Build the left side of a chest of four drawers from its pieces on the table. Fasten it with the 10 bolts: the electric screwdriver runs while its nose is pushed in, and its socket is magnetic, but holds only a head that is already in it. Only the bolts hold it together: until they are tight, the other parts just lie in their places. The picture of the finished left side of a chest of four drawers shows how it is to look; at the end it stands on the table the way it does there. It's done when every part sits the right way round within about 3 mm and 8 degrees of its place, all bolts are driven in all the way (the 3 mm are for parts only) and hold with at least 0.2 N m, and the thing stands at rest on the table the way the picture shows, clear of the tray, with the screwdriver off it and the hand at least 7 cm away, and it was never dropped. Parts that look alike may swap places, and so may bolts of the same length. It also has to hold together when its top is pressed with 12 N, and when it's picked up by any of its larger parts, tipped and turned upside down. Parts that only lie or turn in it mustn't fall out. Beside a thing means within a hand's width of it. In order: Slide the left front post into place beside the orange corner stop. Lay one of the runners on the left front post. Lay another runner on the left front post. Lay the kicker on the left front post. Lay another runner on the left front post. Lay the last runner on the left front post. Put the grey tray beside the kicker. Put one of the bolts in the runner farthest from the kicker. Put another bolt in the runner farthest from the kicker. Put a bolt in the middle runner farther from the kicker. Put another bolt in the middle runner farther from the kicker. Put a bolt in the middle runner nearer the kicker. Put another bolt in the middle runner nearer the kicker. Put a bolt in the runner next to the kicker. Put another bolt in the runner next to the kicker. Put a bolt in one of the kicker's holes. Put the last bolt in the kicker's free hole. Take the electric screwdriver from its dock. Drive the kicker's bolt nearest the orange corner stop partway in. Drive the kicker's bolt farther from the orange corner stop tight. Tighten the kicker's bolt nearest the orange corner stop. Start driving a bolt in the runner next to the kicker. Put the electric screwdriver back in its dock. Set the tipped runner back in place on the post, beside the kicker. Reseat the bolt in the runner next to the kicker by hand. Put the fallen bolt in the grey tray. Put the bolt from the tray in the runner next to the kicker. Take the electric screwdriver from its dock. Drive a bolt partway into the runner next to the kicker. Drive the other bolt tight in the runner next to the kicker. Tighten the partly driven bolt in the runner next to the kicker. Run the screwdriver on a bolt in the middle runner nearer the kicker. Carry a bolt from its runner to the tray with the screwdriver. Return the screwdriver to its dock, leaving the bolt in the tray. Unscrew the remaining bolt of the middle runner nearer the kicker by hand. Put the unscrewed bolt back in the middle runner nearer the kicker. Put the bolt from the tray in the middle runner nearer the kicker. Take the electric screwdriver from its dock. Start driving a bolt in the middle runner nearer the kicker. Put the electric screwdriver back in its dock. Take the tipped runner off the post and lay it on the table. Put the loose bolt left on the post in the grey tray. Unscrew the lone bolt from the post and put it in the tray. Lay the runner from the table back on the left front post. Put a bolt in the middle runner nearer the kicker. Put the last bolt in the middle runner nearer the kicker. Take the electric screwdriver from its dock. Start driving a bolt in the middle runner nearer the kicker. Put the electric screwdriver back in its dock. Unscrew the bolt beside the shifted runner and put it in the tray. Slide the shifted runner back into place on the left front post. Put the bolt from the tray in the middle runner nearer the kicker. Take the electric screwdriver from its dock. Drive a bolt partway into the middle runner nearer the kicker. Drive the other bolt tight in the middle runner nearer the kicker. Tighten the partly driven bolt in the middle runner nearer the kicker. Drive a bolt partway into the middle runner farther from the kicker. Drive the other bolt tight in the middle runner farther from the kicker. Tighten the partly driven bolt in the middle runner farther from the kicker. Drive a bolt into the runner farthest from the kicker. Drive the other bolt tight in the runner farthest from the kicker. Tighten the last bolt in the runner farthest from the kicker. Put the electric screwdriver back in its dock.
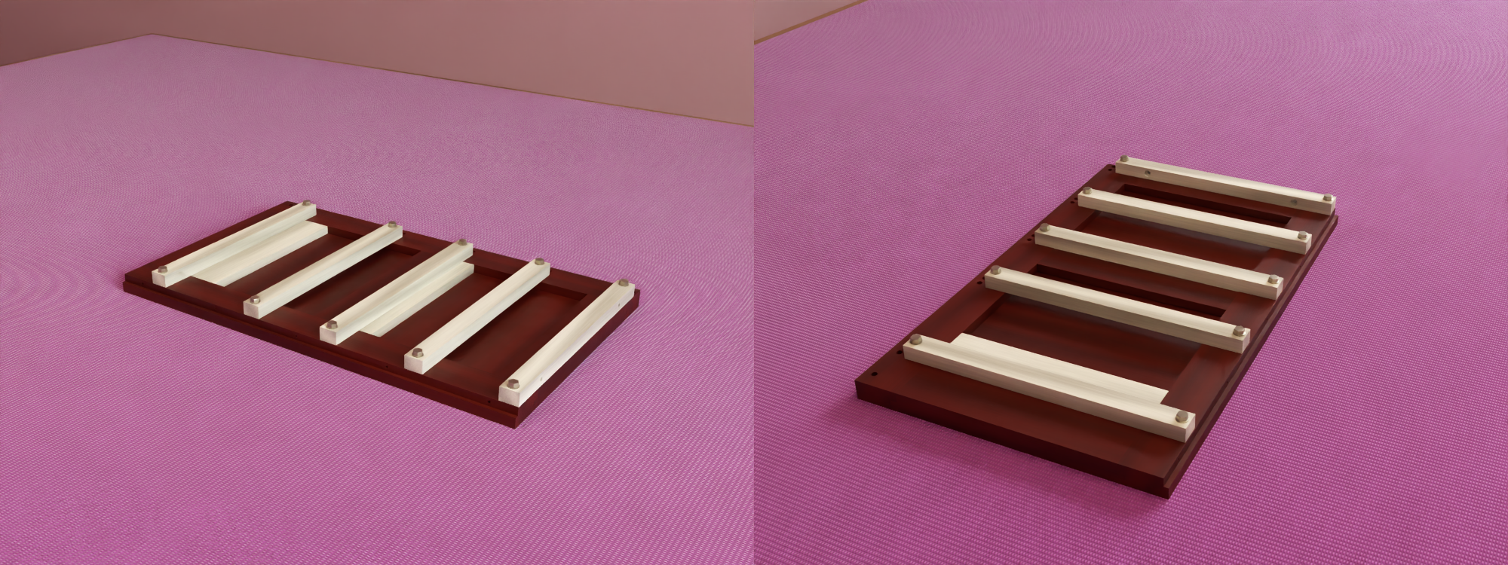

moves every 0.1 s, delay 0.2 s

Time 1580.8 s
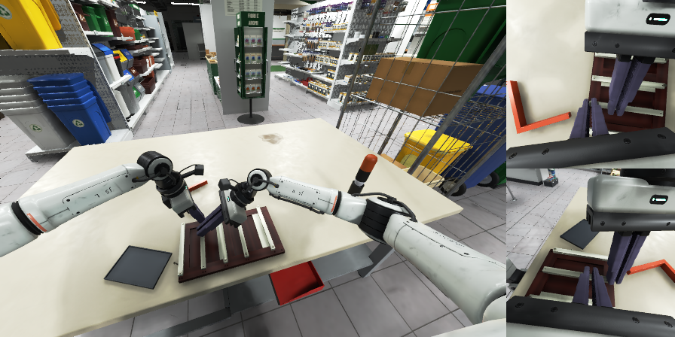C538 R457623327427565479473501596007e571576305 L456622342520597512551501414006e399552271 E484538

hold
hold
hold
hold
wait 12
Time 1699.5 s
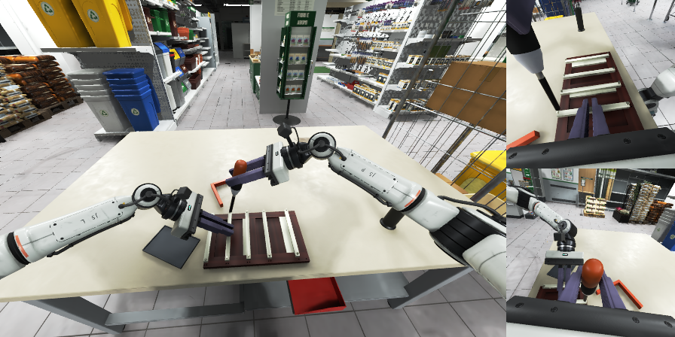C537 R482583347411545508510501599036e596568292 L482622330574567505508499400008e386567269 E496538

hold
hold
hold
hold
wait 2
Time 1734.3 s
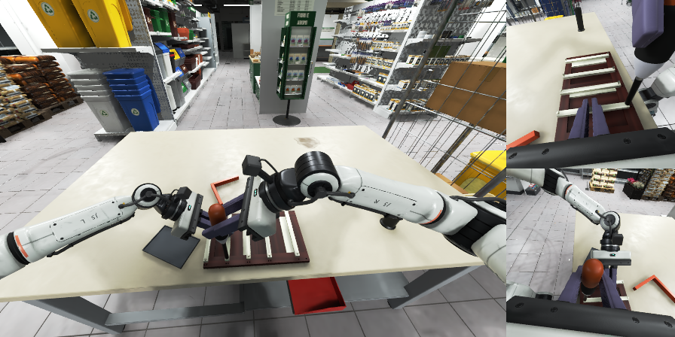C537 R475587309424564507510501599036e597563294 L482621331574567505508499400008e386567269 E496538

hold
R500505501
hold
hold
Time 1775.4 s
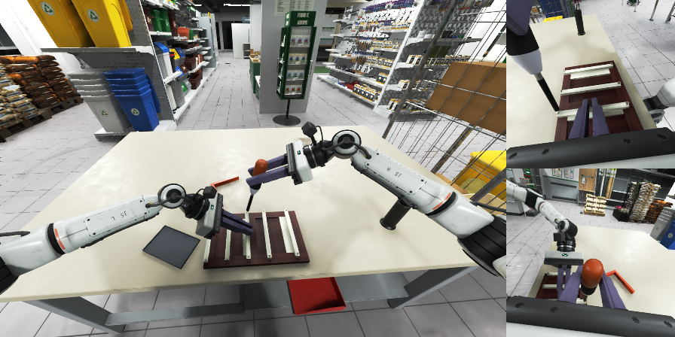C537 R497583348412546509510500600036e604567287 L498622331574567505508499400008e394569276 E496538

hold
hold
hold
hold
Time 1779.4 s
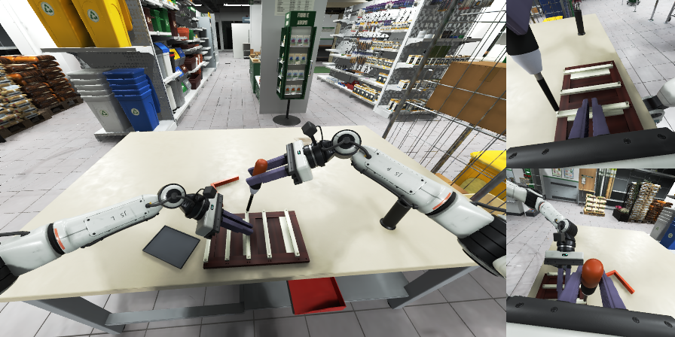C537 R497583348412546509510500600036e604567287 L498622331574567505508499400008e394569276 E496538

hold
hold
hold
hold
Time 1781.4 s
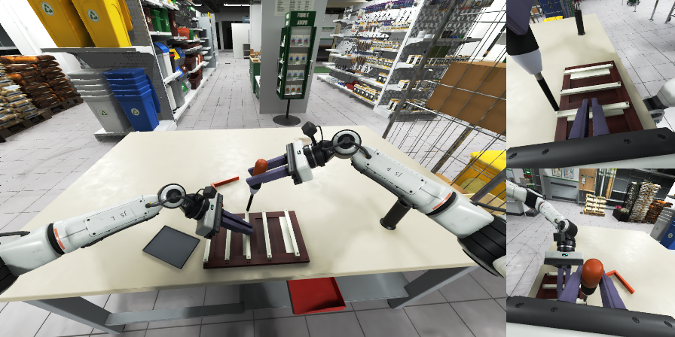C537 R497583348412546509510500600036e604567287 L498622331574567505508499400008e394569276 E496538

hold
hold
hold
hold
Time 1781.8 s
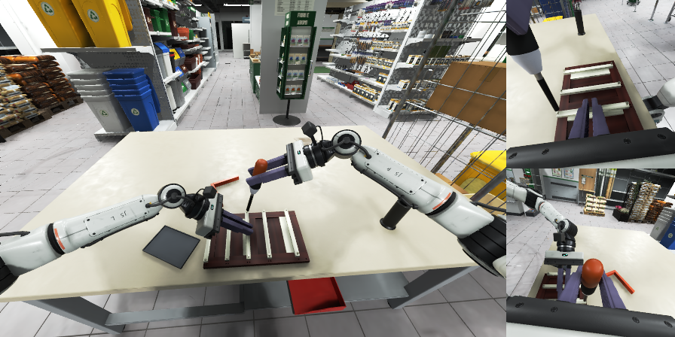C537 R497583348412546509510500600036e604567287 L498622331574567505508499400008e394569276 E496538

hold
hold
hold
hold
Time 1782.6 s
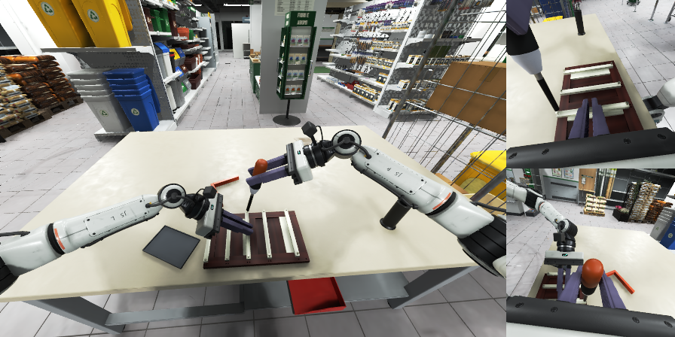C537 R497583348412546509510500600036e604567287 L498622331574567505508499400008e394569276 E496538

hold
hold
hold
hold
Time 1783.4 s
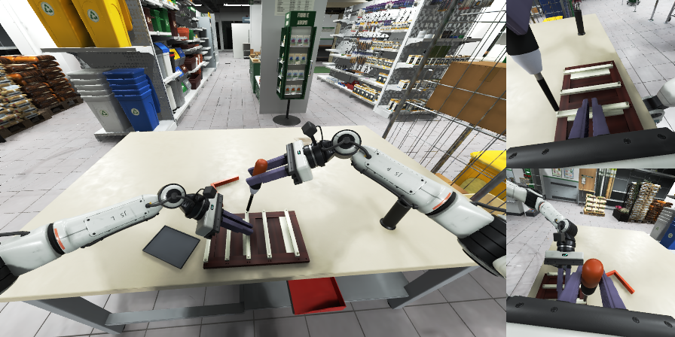C537 R497583348412546509510500600036e604567287 L498622331574567505508499400008e394569276 E496538

R500504500
R500504501
R500503501
R500502501
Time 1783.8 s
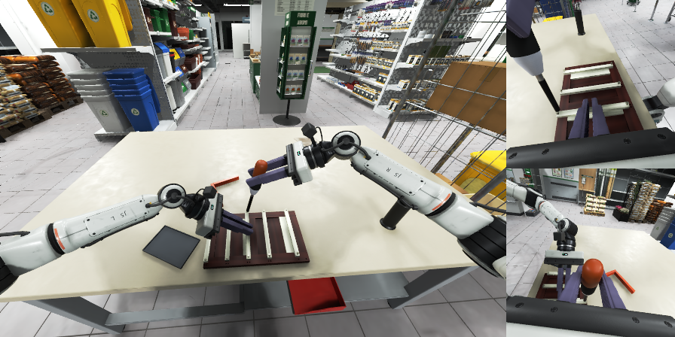C537 R497584348412546509510500600036e604567286 L498622331574567505508499400008e394569276 E496538

R501502501
R500501502
R500501503500499500500
R499501501
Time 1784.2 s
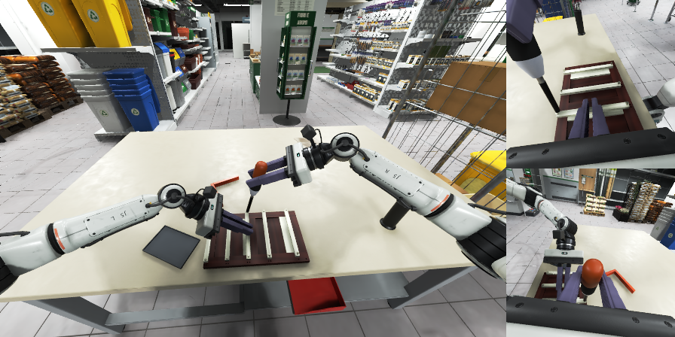C537 R497585348412546509510500600036e604568286 L498622331574567505508499400008e394569276 E496538

R498501499
R497501499
R496501501500500498500
R495501502500500497500
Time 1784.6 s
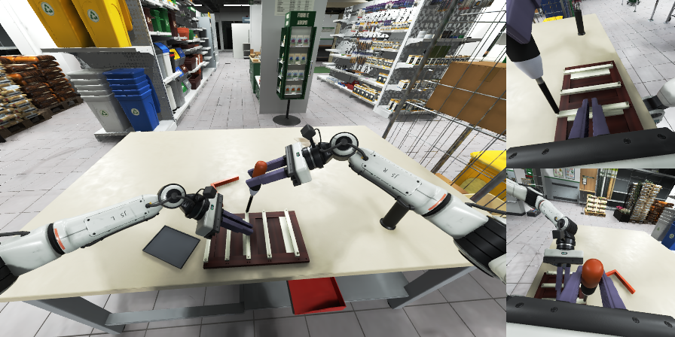C537 R497585348411546508509500600036e603568287 L498622331574567505508499400008e394569276 E496538

R495501502500501497500
R495501502500501497500
R494501502500500497500
R494502501500500497500 L498508499
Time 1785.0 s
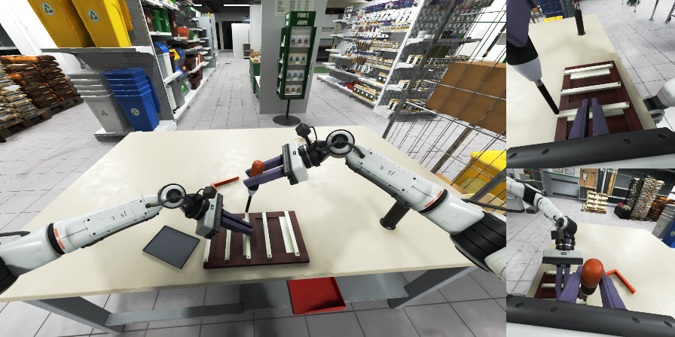C537 R495585349413549508509500600036e602566289 L498622331574567505508499400008e394569276 E496538

R495502501500500497500
R495502501500500497500
R495502501500500496500
R494502501500500496500
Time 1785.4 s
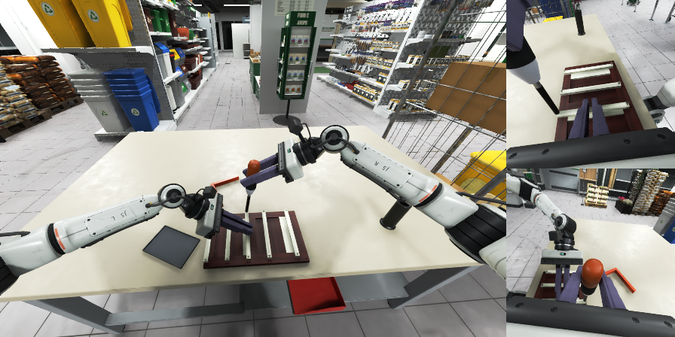C537 R493585349416554508509500600036e600564291 L498622331574567505508499400008e394569276 E496538

R495502502500500496500
R495501502499500496500
R495500502499500497500
R494501501500500497500
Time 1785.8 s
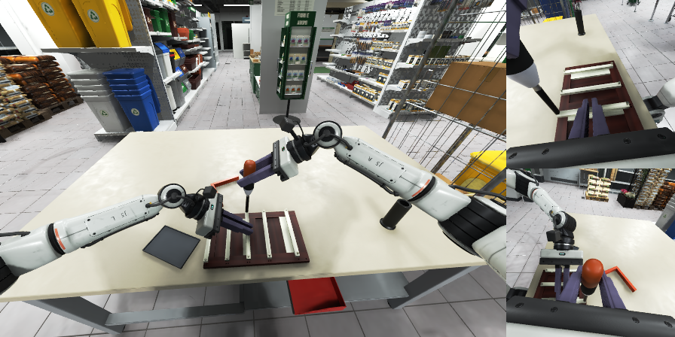C537 R490585349420559508509500600036e597562294 L498622331575567505508499400008e394569276 E496538

R494501500500500497500
R495501501500500497500
R498502501
R500504501
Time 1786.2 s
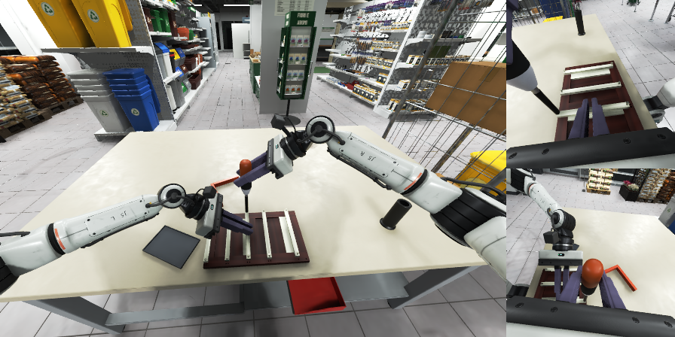C537 R488586349423563507509500600036e594560296 L498622331575566505508499400008e394569276 E496538

R500505500500500500500
R500506501
R500506501
R500506501
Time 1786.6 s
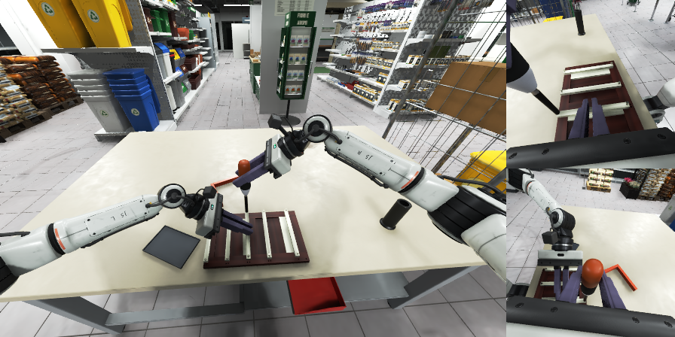C537 R488586350424564507509500600036e593559297 L498622332574567505508499400008e394569276 E496538

hold
hold
hold
hold
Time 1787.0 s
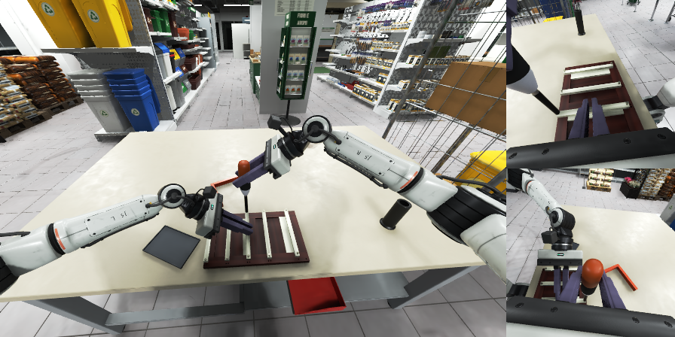C537 R487586350424565507509500600036e593559297 L498622332574567505508499400008e394569276 E496538

hold
hold
hold
hold
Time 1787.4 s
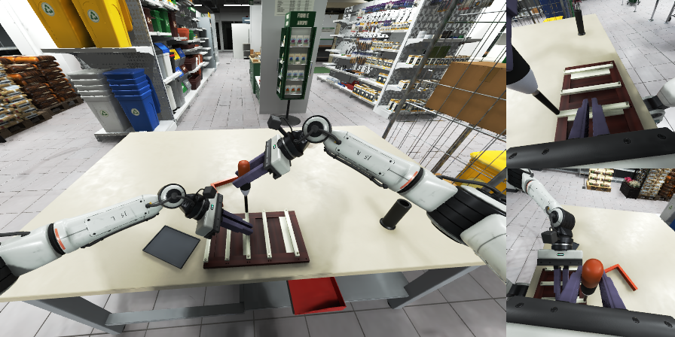C537 R487587350424565507509500600036e593559297 L498622332574567505508499400008e394569276 E496538

hold
hold
hold
hold
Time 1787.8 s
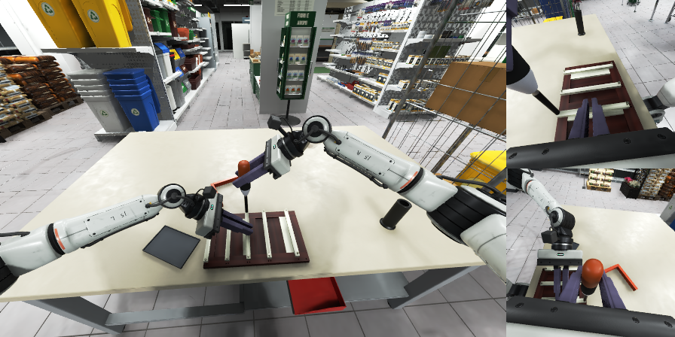C537 R487587350424565507509500600036e593559297 L498622331575566505508499400008e394569276 E496538

hold
hold
hold
hold
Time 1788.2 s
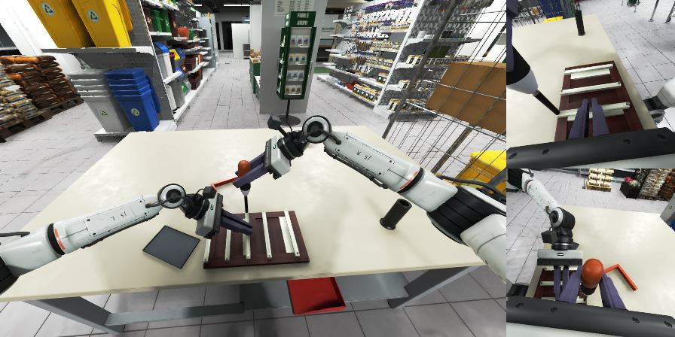C537 R487587350424565507509500600036e593559297 L498622331575566505508499400008e394569276 E496538

hold
hold
R500503501
R500502501
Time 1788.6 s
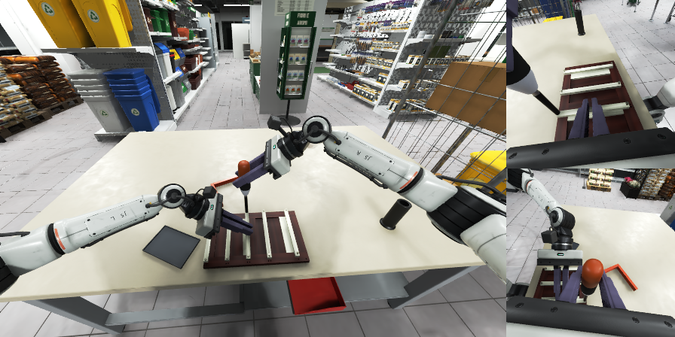C537 R487587350424565507509500600036e593559297 L498622331575566505508499400008e394569276 E496538

hold
hold
hold
hold
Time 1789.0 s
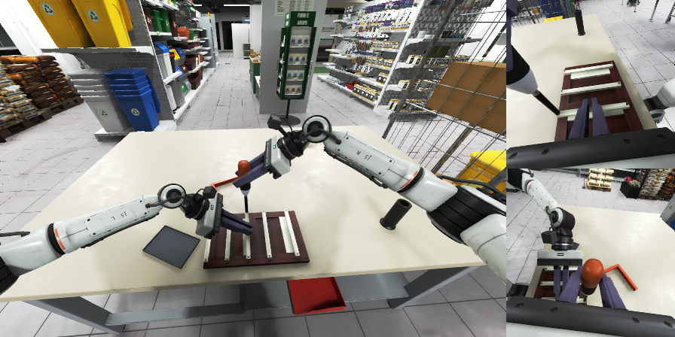C537 R487587350424565507509500600036e593559297 L498622331575566505508499400008e394569276 E496538

hold
hold
hold
hold
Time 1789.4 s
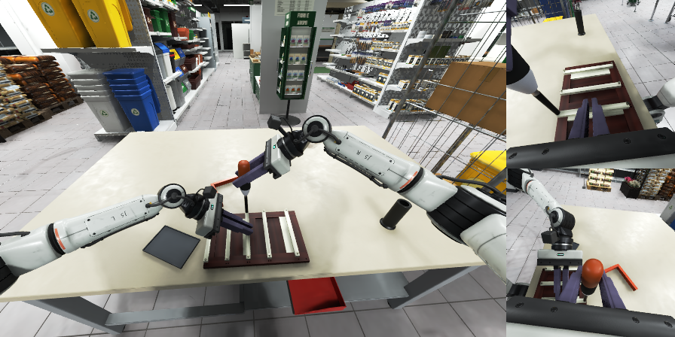C537 R487587350424565507509500600036e593559297 L498622331574567505508499400008e394569276 E496538

hold
hold
hold
hold
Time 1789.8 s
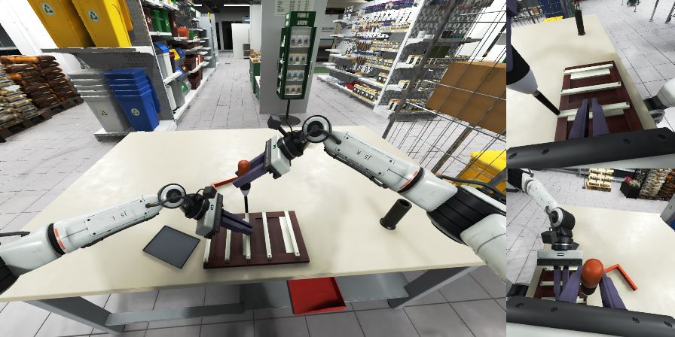C537 R487587350424565507509500600036e593559297 L498622331574567505508499400008e394569276 E496538

hold
hold
hold
hold
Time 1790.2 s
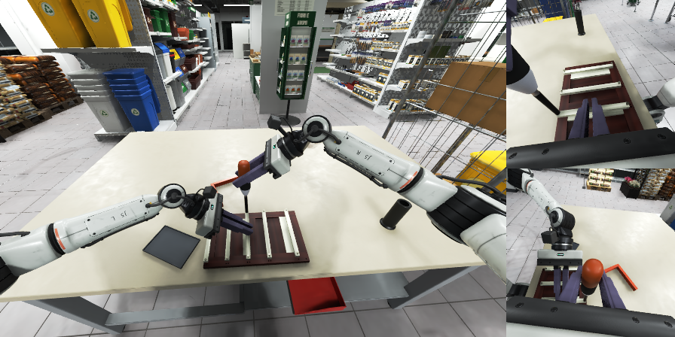C537 R487587350424565507509500600036e593559297 L498622331574567505508499400008e394569276 E496538

hold
hold
hold
hold
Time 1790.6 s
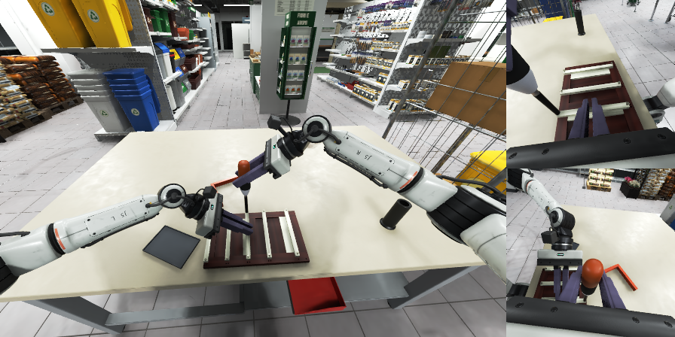C537 R487587350424565507509500600036e593559297 L498622331574567505508499400008e394569276 E496538

hold
hold
hold
hold
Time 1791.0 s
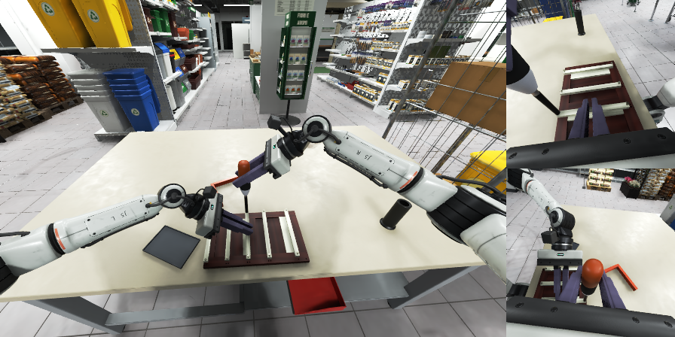C537 R487587350424565507509500600036e593559297 L498622331574567505508499400008e394569276 E496538

hold
hold
hold
hold
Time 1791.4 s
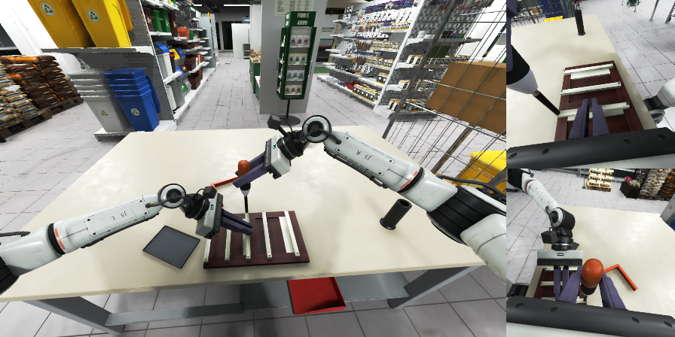C537 R487587350424565507509500600036e593559297 L498622331574567505508499400008e394569276 E496538

hold
hold
hold
hold
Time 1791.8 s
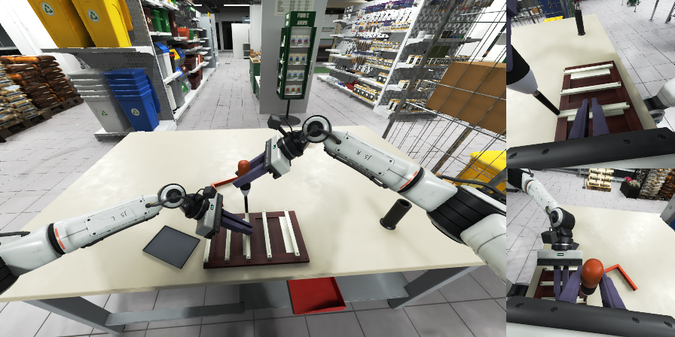C537 R487587350424565507509500600036e593559297 L498622331574567505508499400008e394569276 E496538

hold
hold
hold
hold
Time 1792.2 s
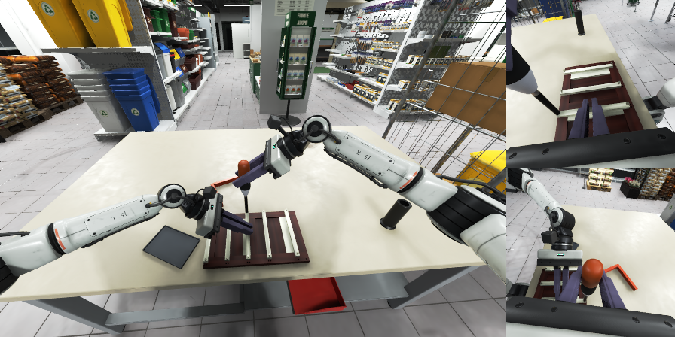C537 R487587350424565507509500600036e593559297 L498622331574567505508499400008e394569276 E496538

hold
hold
hold
hold
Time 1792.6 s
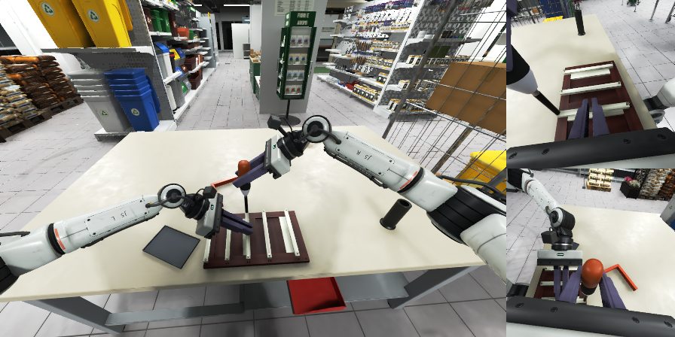C537 R487587350424565507509500600036e593559297 L498622331574567505508499400008e394569276 E496538

hold
hold
hold
hold
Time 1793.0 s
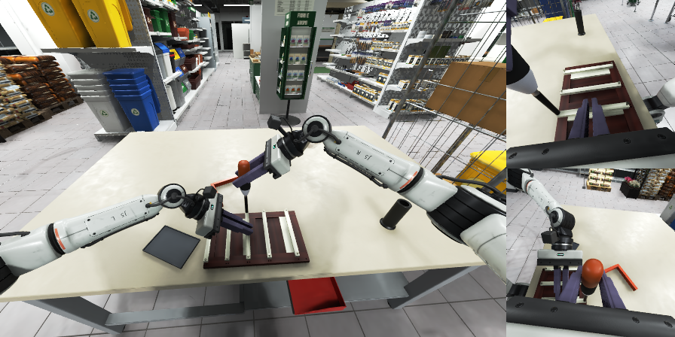C537 R487587350424565507509500600036e593559297 L498622331574567505508499400008e394569276 E496538

hold
hold
hold
hold
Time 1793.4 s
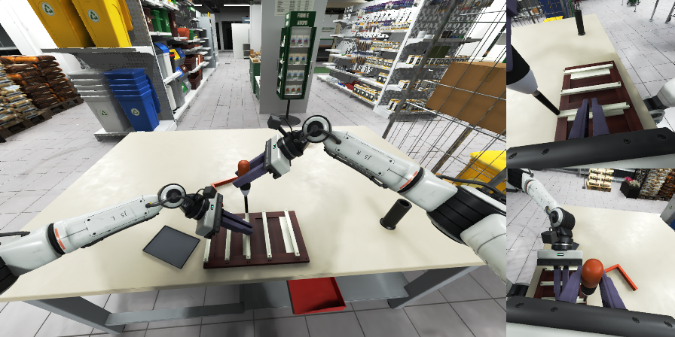C537 R487587350424565507509500600036e593559297 L498622331574567505508499400008e394569276 E496538

hold
hold
hold
hold
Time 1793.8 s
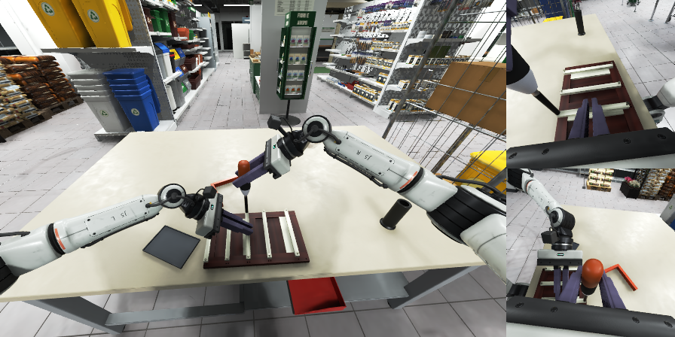C537 R487587350424565507509500600036e593559297 L498622331574567505508499400008e394569276 E496538

hold
hold
hold
hold
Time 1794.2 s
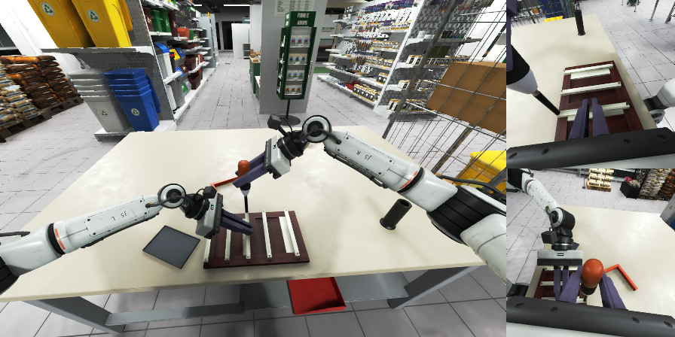C537 R487587350424565507509500600036e593559297 L498622331574567505508499400008e394569276 E496538

hold
hold
hold
hold
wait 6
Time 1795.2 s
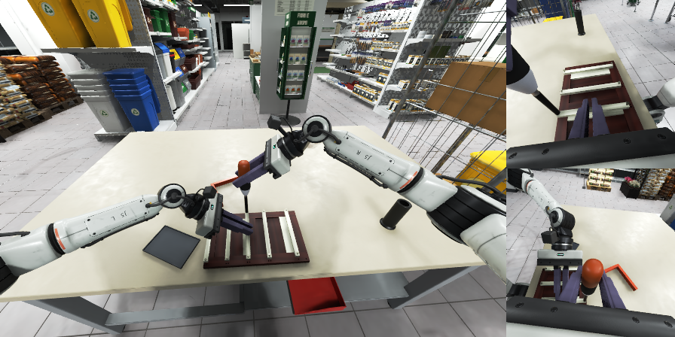C537 R487586350424565507509500600036e593559297 L498622331574567505508499400008e394569276 E496538

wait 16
R500501501
R500499501
R501498501
R501496500
R500493500
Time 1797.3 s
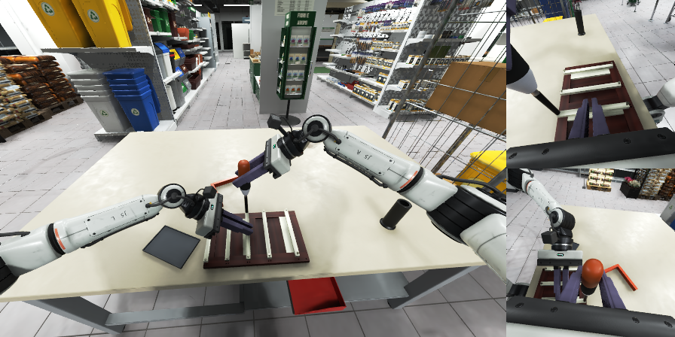C537 R487586350424565507509500600036e593559297 L498622331575566505508499400008e394569276 E496538

R500490500
R503488497500499500500
R507487493500498502500
R517489482500495504500
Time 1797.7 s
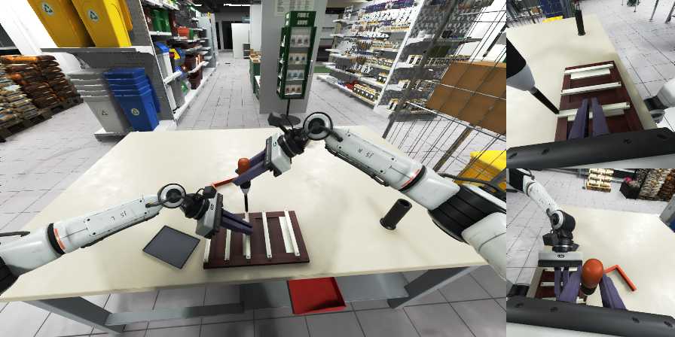C537 R488584349424565507509500600036e593558297 L498622331575567505508499400008e394569276 E496538

R528495469500492505500
R535497462500491507500
R534497459499490507500
R520498456499492507500
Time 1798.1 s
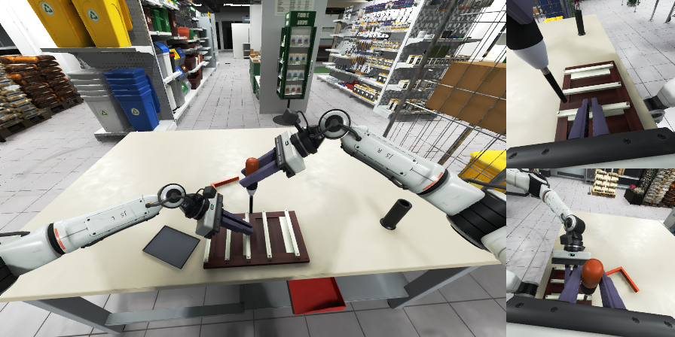C537 R495580341421561502503500600036e601559292 L498622331575566505508499400008e394569276 E496538

R503499453499496507500
R492500452499498507500
R489500456499499507500
R492504470499499505500
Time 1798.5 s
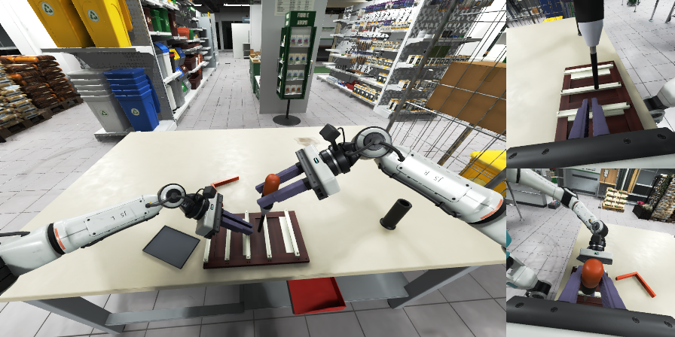C537 R503579322415552494493500600036e615563279 L498622331575566505508499400008e394569276 E496538

R496507485
R499507496
R500505500
R500503501
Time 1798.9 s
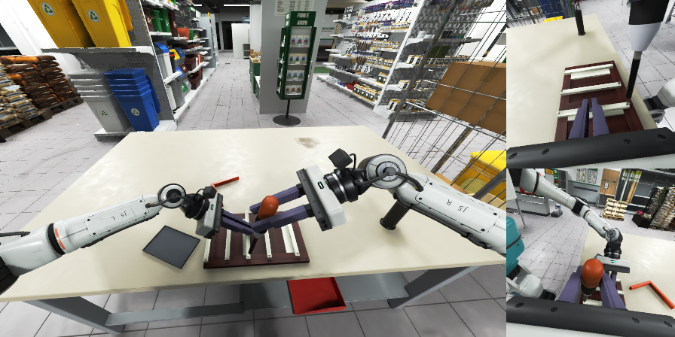C537 R500581309411546493492500600036e620565272 L498622331575566505508499400008e394569276 E496538

R499502501
R500501501
hold
hold
